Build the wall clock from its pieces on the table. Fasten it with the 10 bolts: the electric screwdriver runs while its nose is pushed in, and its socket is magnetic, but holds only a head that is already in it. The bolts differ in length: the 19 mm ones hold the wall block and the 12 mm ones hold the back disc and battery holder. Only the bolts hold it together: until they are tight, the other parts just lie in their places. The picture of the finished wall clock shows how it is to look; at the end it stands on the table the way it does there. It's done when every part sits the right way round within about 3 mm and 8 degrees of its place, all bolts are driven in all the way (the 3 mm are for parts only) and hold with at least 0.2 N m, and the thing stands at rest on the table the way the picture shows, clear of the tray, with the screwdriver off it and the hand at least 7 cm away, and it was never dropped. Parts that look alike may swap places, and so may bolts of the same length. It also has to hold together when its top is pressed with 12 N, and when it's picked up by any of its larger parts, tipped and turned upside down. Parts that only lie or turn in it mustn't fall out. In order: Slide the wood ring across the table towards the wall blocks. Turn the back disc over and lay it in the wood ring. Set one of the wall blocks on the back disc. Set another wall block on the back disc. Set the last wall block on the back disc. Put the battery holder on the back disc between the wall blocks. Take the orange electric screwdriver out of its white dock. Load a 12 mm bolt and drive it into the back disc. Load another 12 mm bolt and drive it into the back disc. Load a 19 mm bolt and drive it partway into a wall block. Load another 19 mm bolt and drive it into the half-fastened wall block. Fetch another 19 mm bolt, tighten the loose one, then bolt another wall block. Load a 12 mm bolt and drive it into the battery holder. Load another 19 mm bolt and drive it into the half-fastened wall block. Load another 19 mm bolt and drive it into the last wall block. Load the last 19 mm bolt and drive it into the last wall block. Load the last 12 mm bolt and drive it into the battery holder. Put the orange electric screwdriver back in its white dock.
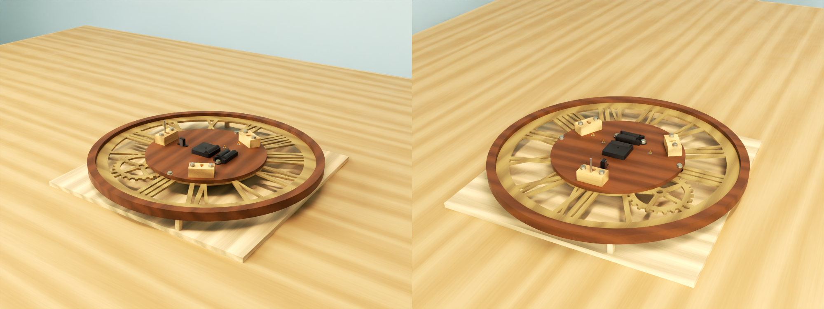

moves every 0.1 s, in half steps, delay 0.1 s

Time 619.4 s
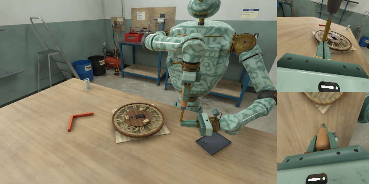C528 R547583387500600500514500599034e511535450 L548620387402510516516500599002e664598411

R502498503500426500500
R501498504499462498500
hold
hold
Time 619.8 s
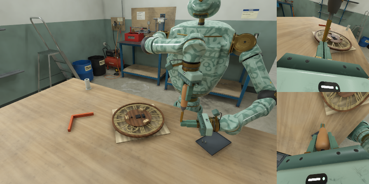C528 R548583387501600500480500598034e511538450 L548619387402510516516500599002e664598411

hold
hold
hold
hold
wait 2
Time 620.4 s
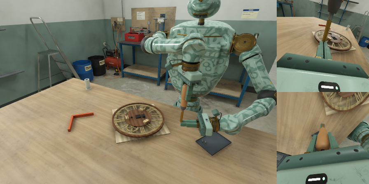C528 R548583387500600500481500598034e511538450 L548619387402510516516500599002e664598411

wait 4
L498498501500500500515
L498498501500500500506
hold
R501490502 L501500502
R499482503
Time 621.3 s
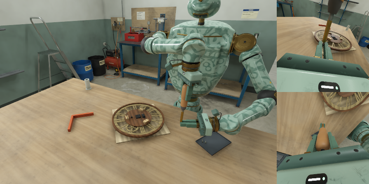C528 R548583387501600500481500598034e511538450 L547619387402510516516500599006e664598411

R499472503
R500470500
R502474499
R500480500
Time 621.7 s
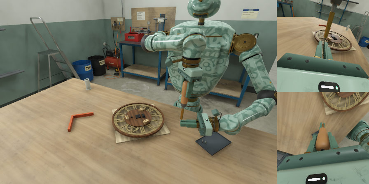C528 R548579387501600500480500598034e511535450 L547619387402510516516500599006e664598411

hold
R498494501
hold
hold
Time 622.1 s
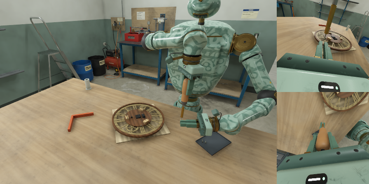C528 R548577387501600500481500598034e512533450 L547619387402510516516500599006e664598411

R501498502
hold
hold
hold
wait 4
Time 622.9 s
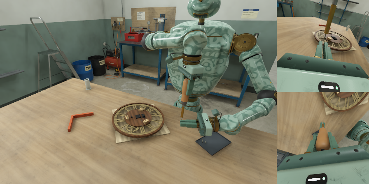C528 R548577387501600500481500598034e512533450 L547619387402510516516500599006e664598411

hold
hold
hold
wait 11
L501498502500500500506
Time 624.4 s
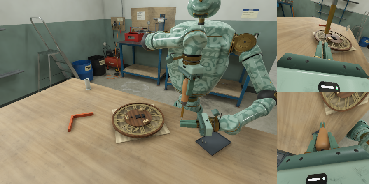C528 R548577387501600500481500598034e512533450 L547619387402510516516500599006e664598411

R498496504 L506498501
R493494504 L512500499501500497500
R482496509 L518502498504500488500
R468500514 L525502498507498478500
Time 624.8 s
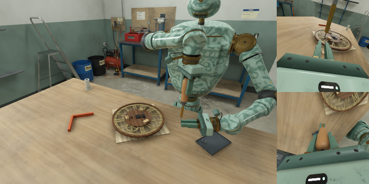C528 R546576388501600500481500598034e510533450 L549620387402512516516499599012e666596410

R452508522 L533508495512496468500e535436452
R441514527 L535514496517494457500
R433518530 L537516494519490449500
R431520534 L539516493519488446500
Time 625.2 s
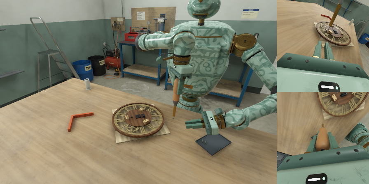C528 R536579392501600500481500598034e498536456 L556622386408536515510485598012e672578398

R431522534 L540518492519486446500
R433520530 L540520492518482445500
R433518530 L540518492516480444500e476428471
R436518531501500502500 L540518495514478445500
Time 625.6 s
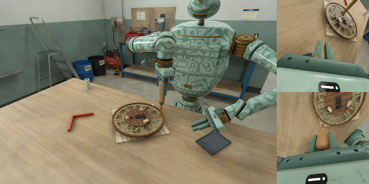C528 R521584399501600500481500598034e486541464 L564626384427567512490472595012e669559390

R441520530 L540518495512474446500
R444522528 L540516495508474447500
R453522524 L540516495505472446500
R467522519 L540514495505472446500
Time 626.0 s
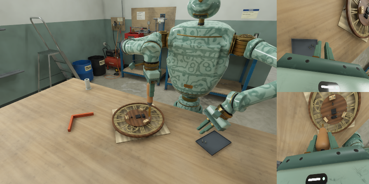C528 R509589404500600500481500598034e480544470 L572629383451587507465473590012e664553387

R482516512 L540514495502472448500
R493512504 L537516497499472452500
L529516500498476461500
L520518501497484471500
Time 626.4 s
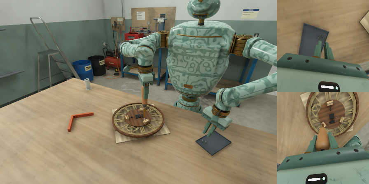C528 R504593407500600500481500598034e478547474 L580632381485599501440490579012e654547384

R501496502 L511514502499490481500
L504510502499496491500
L501506502
hold
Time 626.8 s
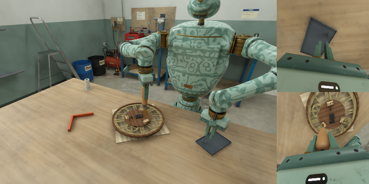C528 R504593407500600500481500598034e478547474 L583635381500600499432500573012e647547384

L499500503
hold
hold
hold
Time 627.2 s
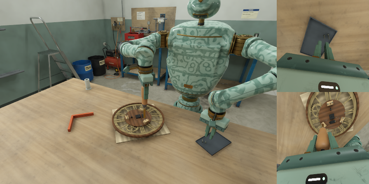C528 R504593407500600500481500598034e478547474 L583636381500600499432500574012e647547384

hold
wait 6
R501498502
R501500502
R501504502
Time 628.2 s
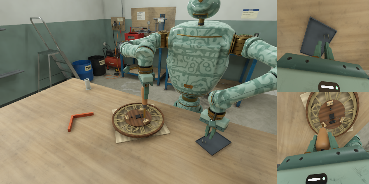C528 R504594407500600500481500598034e478547474 L583636381500600499432500574012e647547384

R501506502
R501506502
R501504502
R503504501
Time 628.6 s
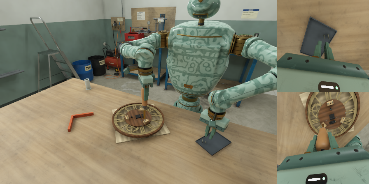C528 R504595407500600500481500598034e478549474 L583636381500600499432500574012e647547384

R503506501
R503508501
R501508502
R501508502
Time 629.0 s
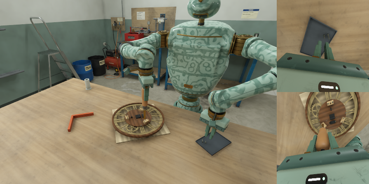C528 R504596407500600500481500598034e478549474 L583636381500600499432500574012e647547384

hold
hold
R501496502
hold
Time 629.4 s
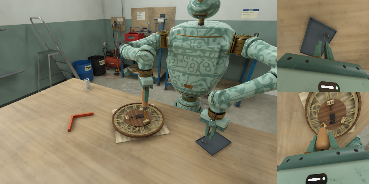C528 R504597407500600500481500598034e478550474 L583636381500600499432500574012e647547384

hold
hold
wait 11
R501498502
R501504502
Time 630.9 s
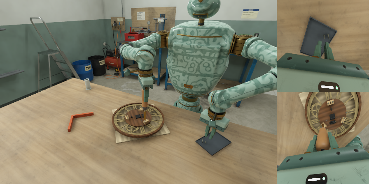C528 R504597407500600500481500598034e478550474 L583636381500600499432500574012e647547384

R501508502
R501506502
R499506503
hold
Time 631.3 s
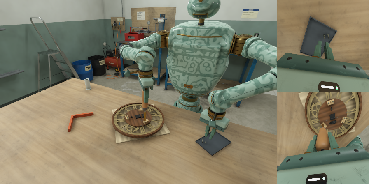C528 R505598407500600500481500598034e478551474 L583636381500600499432500574012e647547384

hold
hold
hold
Re499494498
R501506502 Le494494499
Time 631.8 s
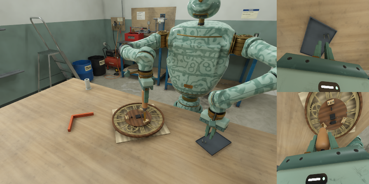C528 R504599407500600500481500598034e478551474 L583636381500600499432500574012e647547384

R501508502
hold
hold
hold
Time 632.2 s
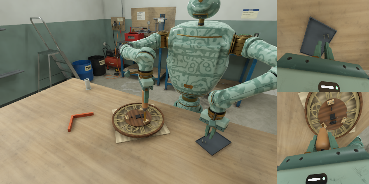C528 R505599407500600500481500598034e477550474 L583636381500600499432500574012e646546384

R498508501
hold
hold
R501506502
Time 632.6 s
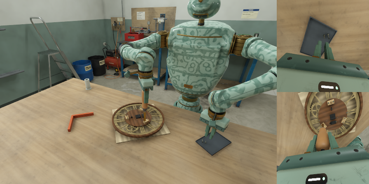C528 R504599407500600500481500598034e478550474 L583636381500600499432500574012e646546384

R501508502
hold
hold
hold
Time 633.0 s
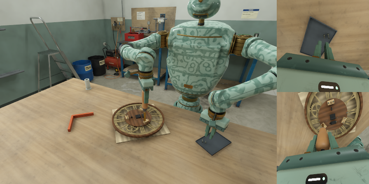C528 R505599407500600500481500598034e478550474 L583636381500600499432500574012e646546384

hold
hold
R499508503
hold
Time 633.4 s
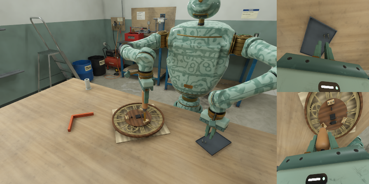C528 R505599407500600500481500598034e478550474 L583636381500600499432500574012e646546384

hold
hold
R500508500
hold
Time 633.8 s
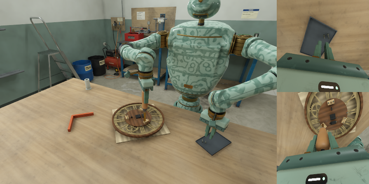C528 R504600407500600500481500598034e478551474 L583636381500600499432500574012e646546384

hold
hold
R499508503
hold
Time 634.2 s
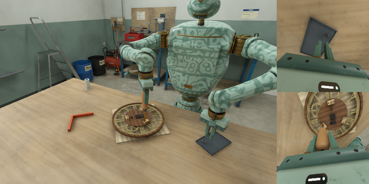C528 R504600407500600500481500598034e478551474 L583636381500600499432500574012e646546384

hold
hold
R501508502
hold
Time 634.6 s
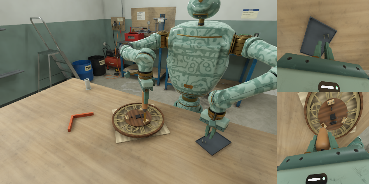C528 R504600407500600500481500598034e477551474 L583636381500600499432500574012e646546384

hold
hold
hold
R499508503
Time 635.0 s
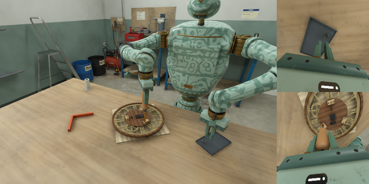C528 R505600407500600500481500598034e478551474 L583636381500600499432500574012e646546384

hold
hold
R500508500
L499500498502500499488
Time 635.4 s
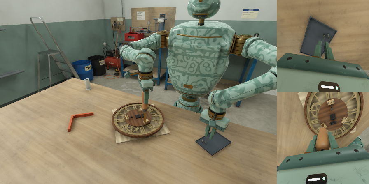C528 R504600407500600500481500598034e478551474 L583636381500600499432500574012e646546384

L497504495500502500500
L492508491
L487510484500504500500
R499508503 L483510482
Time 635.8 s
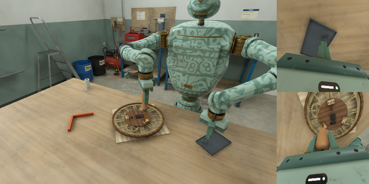C528 R504600407500600500481500598034e478551474 L582637380500600499433500574000e645547384

L484512484500504500500
L487512487500504500500
L493512493500504500500
R501508502 L498512497
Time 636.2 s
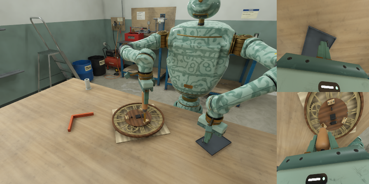C528 R504601407500600500481500598034e478551475 L579639376500600500435500576000e641549384

L500508500
L500506500
L498504497
L496504493
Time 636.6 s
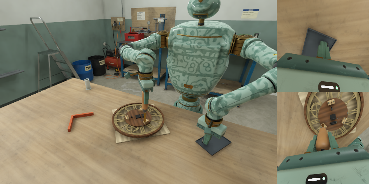C528 R505601407500600500480500598034e478551474 L579641376500600500436500577000e640550384

R500508500 L492504488
L493504486
L492502481
L491498479
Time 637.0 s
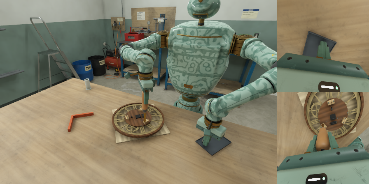C528 R504601407500600500481500598034e478551474 L577641374500600500436500577000e639551384

L492498481
L494498484
L494498487
R499508503 L496498491
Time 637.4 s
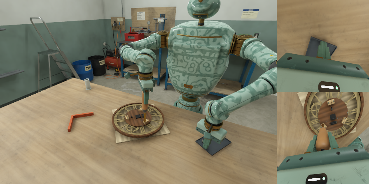C528 R504601407500600500481500598034e478551474 L576641370500600500436500577000e637551384

L498494497
L501490502500500500514
R501508502 L506484506500500500512
L512482511
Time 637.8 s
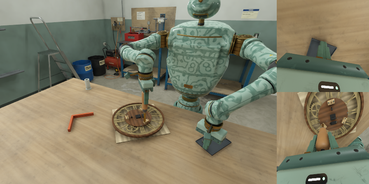C528 R504601407500600500481500598034e478551475 L575640369500600500436500577014e637550384

L519482518
L521484520
L516488516
L511494512
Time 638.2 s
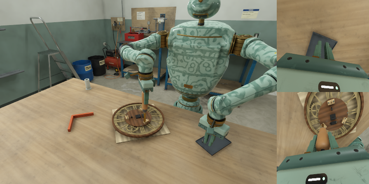C528 R505601407500600500481500598034e478551474 L579636372500600500436500577012e642547384

hold
L501498502
hold
hold
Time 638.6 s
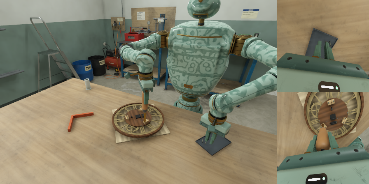C528 R505601407500600500481500598034e478551474 L580635373500600500436500577012e643547384

hold
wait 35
L499498503500496500500
L499496506500488500500
L496494512500476500500
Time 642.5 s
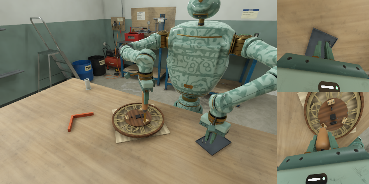C528 R505601407500600500481500598034e478551474 L580635374500600500434500575012e643547384

L493494519500466500500
L492492524500454500500
L490492528500446500500
L489494527500444500500
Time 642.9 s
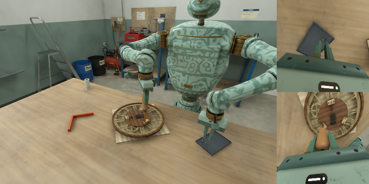C528 R505601407500600500481500598034e478551474 L578633379500600500413500549012e643547384

L491498526502446499500
L493504522500456500500
L495510518500468500500
L497510509500482500500
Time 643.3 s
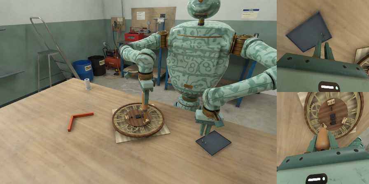C528 R505601407500600500481500598034e478551474 L577634384500600500401500517012e643550384

L499510503500492500500
L500506500
hold
hold
